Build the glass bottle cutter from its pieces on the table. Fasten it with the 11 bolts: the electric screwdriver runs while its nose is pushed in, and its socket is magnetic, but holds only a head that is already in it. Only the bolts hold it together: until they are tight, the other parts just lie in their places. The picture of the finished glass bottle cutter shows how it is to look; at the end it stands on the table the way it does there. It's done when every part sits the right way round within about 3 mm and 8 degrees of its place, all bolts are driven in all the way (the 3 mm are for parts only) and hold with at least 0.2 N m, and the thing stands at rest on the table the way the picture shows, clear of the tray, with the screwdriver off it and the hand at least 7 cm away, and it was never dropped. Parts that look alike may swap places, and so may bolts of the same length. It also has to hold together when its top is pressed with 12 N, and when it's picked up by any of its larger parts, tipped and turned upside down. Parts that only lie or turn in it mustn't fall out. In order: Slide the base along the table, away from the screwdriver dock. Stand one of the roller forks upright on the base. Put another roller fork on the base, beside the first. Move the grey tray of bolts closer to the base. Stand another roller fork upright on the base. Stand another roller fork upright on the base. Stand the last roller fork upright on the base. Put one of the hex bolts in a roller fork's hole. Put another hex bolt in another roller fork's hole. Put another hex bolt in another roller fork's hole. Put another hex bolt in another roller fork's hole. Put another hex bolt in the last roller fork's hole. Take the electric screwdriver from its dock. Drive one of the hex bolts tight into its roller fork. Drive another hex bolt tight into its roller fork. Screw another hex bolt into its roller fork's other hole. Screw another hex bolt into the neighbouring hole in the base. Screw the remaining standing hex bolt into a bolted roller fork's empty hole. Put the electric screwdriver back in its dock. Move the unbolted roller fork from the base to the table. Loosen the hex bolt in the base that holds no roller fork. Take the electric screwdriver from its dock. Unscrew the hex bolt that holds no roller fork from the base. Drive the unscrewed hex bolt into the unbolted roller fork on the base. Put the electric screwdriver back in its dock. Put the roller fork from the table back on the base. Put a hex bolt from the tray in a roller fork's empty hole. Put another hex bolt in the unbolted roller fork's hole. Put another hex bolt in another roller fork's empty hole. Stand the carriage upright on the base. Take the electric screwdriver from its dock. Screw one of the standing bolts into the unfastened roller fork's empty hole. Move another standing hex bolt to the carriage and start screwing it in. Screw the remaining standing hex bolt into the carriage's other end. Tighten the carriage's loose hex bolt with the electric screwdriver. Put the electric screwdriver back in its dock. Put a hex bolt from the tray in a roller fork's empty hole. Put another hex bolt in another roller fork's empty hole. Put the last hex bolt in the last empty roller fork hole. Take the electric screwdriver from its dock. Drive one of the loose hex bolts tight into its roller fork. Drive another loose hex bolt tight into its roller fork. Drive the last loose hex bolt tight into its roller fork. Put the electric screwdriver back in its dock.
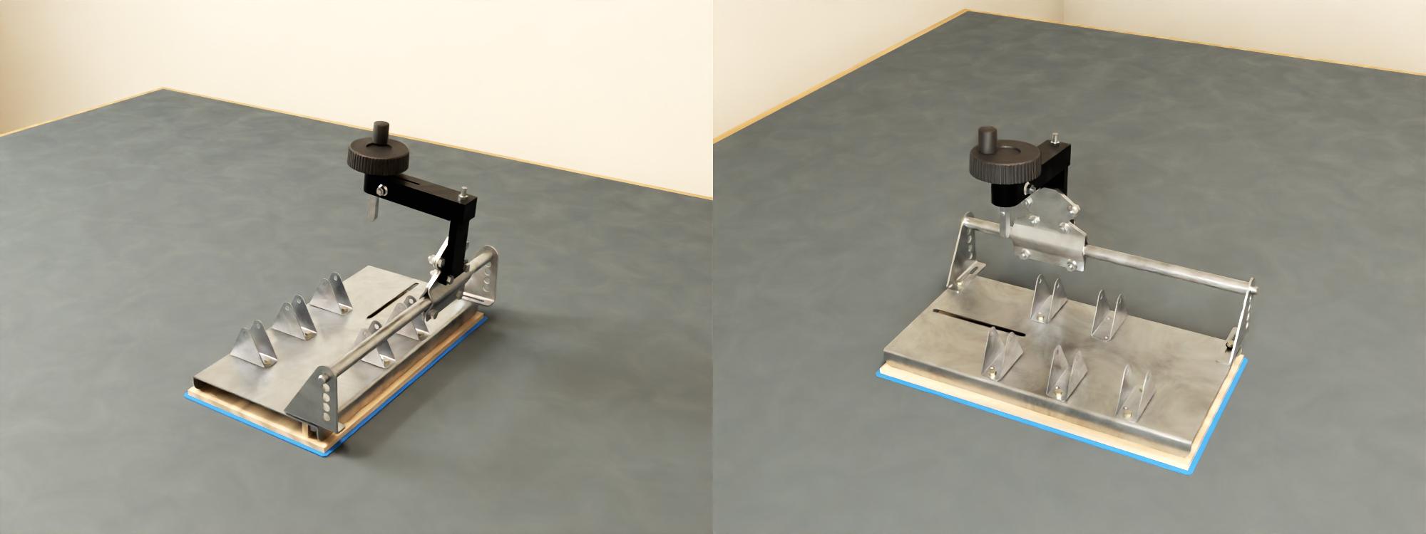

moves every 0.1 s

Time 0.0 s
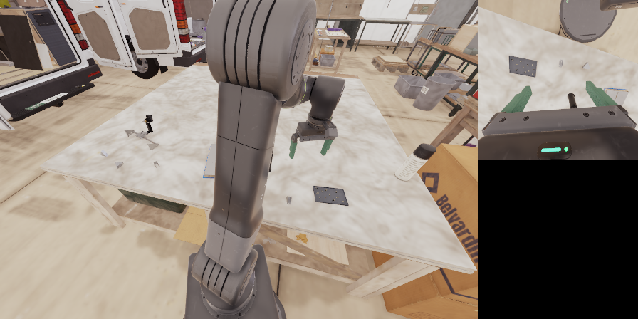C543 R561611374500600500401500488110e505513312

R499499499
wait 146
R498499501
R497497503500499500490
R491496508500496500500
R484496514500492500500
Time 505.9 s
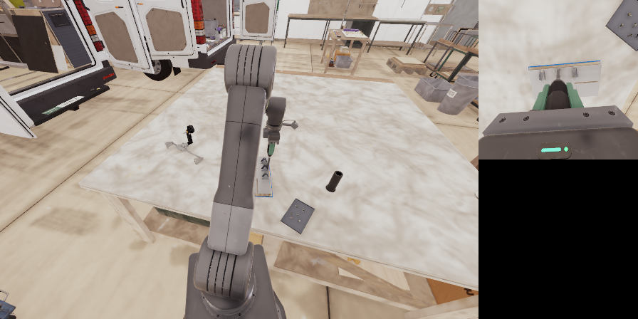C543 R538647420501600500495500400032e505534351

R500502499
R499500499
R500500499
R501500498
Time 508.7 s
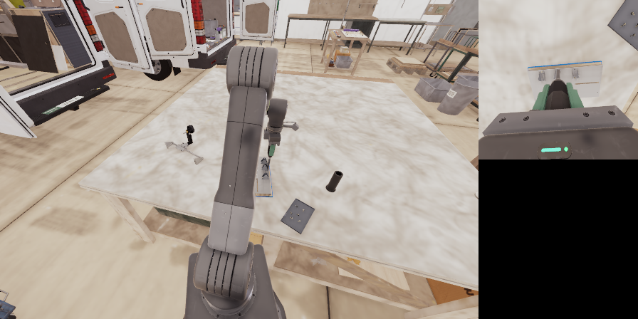C543 R538648420499600500495500400032e506534352

hold
R500499499
hold
hold
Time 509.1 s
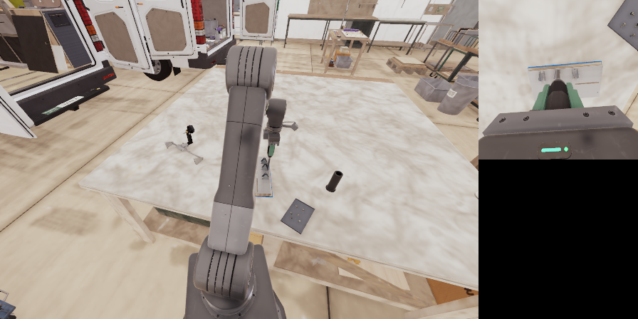C543 R538648420500600500495500400032e506534352

hold
hold
hold
hold
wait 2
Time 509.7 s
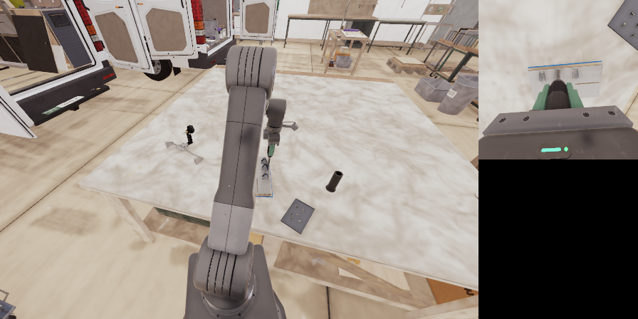C543 R538648420500600500495500400032e506534352

hold
hold
hold
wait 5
R500498499
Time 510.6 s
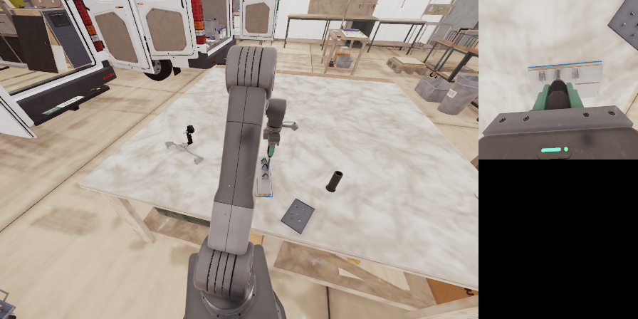C543 R538648420500600500495500400032e506534352

hold
R500496499
R500494499
R500493499
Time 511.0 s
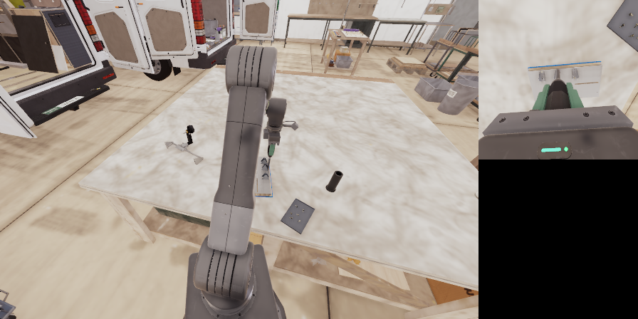C543 R538647420500600500495500400032e506534352

R499492499
R498492498
R498491498
R498491499
